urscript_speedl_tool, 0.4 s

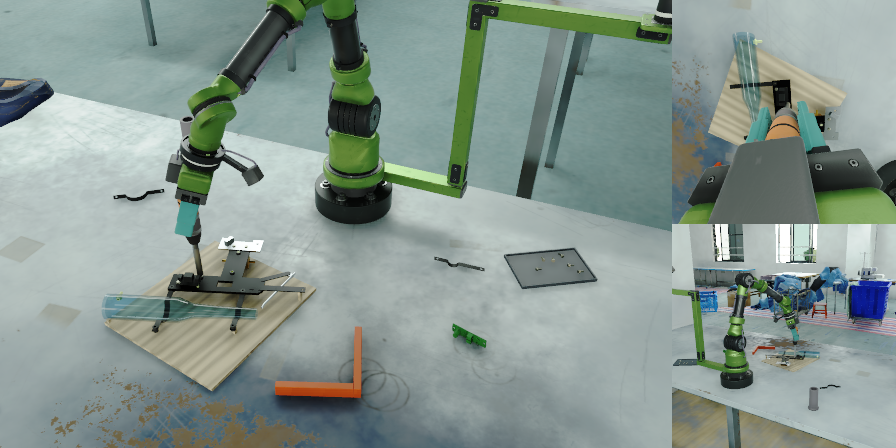R -254 624 847, -31 95 -1, -3 0 100, 35. Camera 787, 0 60 80, 100 0 0

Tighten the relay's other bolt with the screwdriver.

speedl(in_tool([0.024, -0.006, -0.040, 0.00, 0.00, 0.00]), a=5)
rq_move(186)
